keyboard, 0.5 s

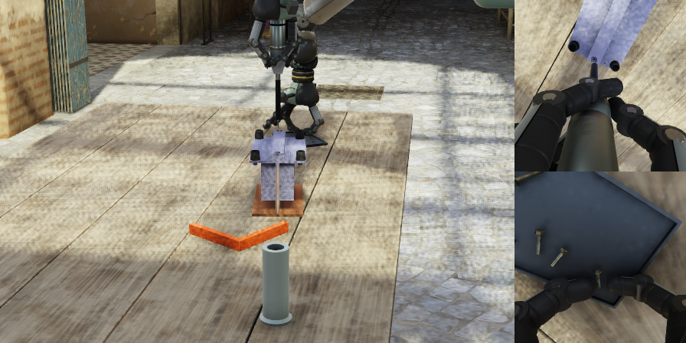R 116 565 2204, -1 100 2, -81 -2 59, 9, tips 0 -14 129, 23 103 129, 0 13 131, -23 103 129. L 34 288 1747, -1 100 -2, -95 -2 -32, 24, tips 0 14 144, 23 9 139, 0 -27 145, -23 -1 146. Camera 568, 0 29 96, 100 1 0

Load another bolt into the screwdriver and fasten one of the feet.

R> r1 x8 thumb 0 5 0 middle 0 -5 0 L> x14
